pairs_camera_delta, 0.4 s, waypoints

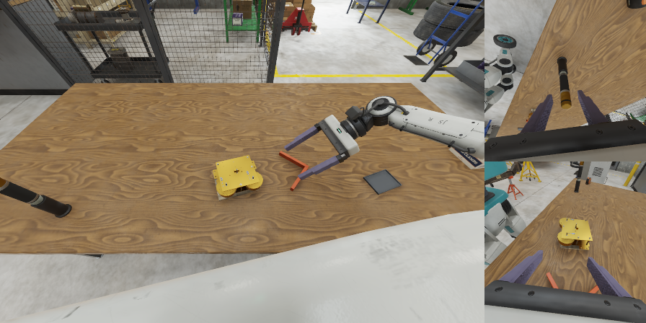R 177 -2 551, -75 51 42, -21 -79 58, 110. L -672 59 362, 44 16 88, -67 -60 44, 62. Base. Head -12 54. Camera 573, 0 -59 -81

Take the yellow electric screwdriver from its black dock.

R: position x=+0 y=-1 z=-1 rotation rx=+0.0 ry=-0.1 rz=+0.0 | L: position x=+1 y=+47 z=+63 rotation rx=-0.1 ry=-0.4 rz=-0.2 grip=+1
